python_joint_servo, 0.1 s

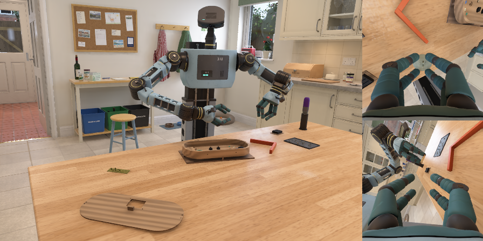R joints 34 55 -64 106 147 -44 53, 389 -27 901, -3 99 -14, 46 -11 -88, 29, tips 19 -23 131, 19 23 131, -19 23 131, -19 -23 131. L joints 27 55 -29 120 81 -89 136, 403 179 893, 0 -42 -91, 0 -91 42, 10, tips 19 12 131, 19 -14 131, -19 -14 131, -19 13 131. Torso joints 669. Base. Camera 1670 -640 1228, -93 27 -25, 27 96 2
right.servo_j([0.595, 0.960, -1.122, 1.848, 2.561, -0.764, 0.924])
right.gripper.move(0.029)
right.move_thumb(0.019, -0.023, 0.131)
right.move_index(0.019, 0.023, 0.131)
right.move_middle(-0.019, 0.023, 0.131)
right.move_ring(-0.019, -0.023, 0.131)
left.servo_j([0.468, 0.962, -0.510, 2.098, 1.422, -1.559, 2.365])
left.gripper.move(0.010)
left.move_thumb(0.019, 0.012, 0.131)
left.move_index(0.019, -0.014, 0.131)
left.move_middle(-0.019, -0.014, 0.131)
left.move_ring(-0.019, 0.013, 0.131)
torso.move(0.669)
base.move(0.000, 0.000, 0.000)

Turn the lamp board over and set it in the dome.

right.servo_j([0.452, 0.870, -1.027, 1.811, 2.569, -0.777, 1.137])
right.gripper.move(0.030)
right.move_middle(-0.019, 0.022, 0.131)
right.move_ring(-0.019, -0.022, 0.131)
left.servo_j([0.355, 0.963, -0.425, 2.065, 1.528, -1.441, 2.266])
left.gripper.move(0.000)
left.move_thumb(0.019, 0.008, 0.130)
left.move_index(0.019, -0.008, 0.129)
left.move_middle(-0.019, -0.007, 0.129)
left.move_ring(-0.019, 0.007, 0.129)
